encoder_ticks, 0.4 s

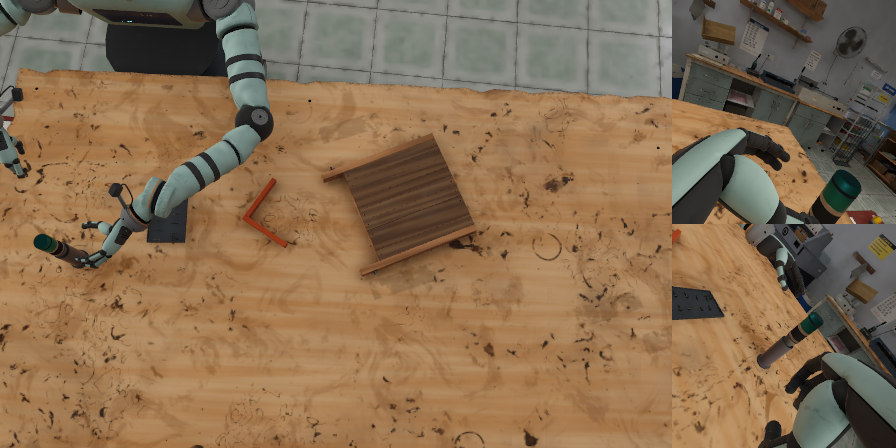R joints 82 71 -27 116 110 -109 74, 567 -201 174, 0 1 -100, 94 34 0, 21, tips 14 16 90, 14 63 91, 5 37 63. L joints 93 40 -45 70 -107 41 -122, 750 -23 197, 0 -94 -35, -100 -2 4, 60, tips 12 -3 105, 20 -75 106, 5 -76 105. Torso joints 83. Base. Camera 1000 538 1466, -25 -1 -97, -6 100 1
2982,2855,1743,3368,3303,805,2886,21,14,16,90,14,63,91,5,37,63,3112,2505,1535,2846,827,2513,657,60,12,-3,105,20,-75,106,5,-76,105,83,0,0,2048

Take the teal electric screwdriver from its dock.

2982,2856,1744,3368,3303,805,2886,21,13,16,90,14,63,91,5,37,63,3112,2485,1528,2831,820,2500,661,60,12,-3,105,20,-75,105,5,-75,105,83,0,0,2048
